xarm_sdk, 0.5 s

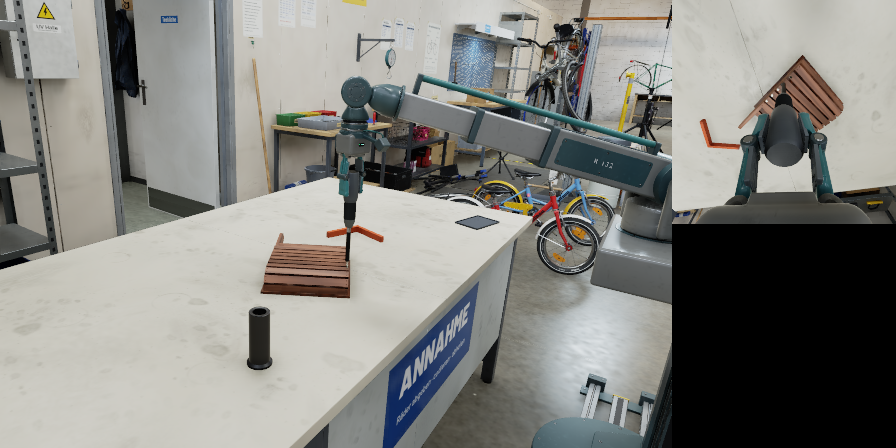R 685 390 252, 0 0 -100, 20 98 0, 36. Base. Camera 84 1383 540, 51 -80 -31, -83 -55 4
arm.set_servo_cartesian([685.1, 390.3, 252.4, -180.0, 0.0, 168.7])
arm.set_gripper_position(323)
base.move(0.0, 0.0, 0.0)

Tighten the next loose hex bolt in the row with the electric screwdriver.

arm.set_servo_cartesian([685.8, 390.2, 251.5, -180.2, -0.3, 152.5])
arm.set_gripper_position(236)
base.move(0.0, -0.2, 0.0)
